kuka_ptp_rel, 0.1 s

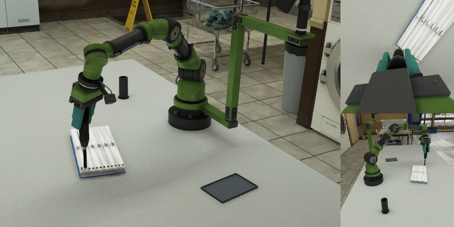R joints -37 45 -19 55 -31 95 55, 512 202 947, 13 -24 -96, -87 -50 1, 36. Camera 950 1445 1538, -47 -79 -40, -87 50 3

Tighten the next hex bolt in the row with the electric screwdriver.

PTP_REL {A1 0.01, A2 -0.32, A3 0.04, A4 0.50, A5 0.17, A6 -0.49, A7 0.18}
GRIP(0.0)
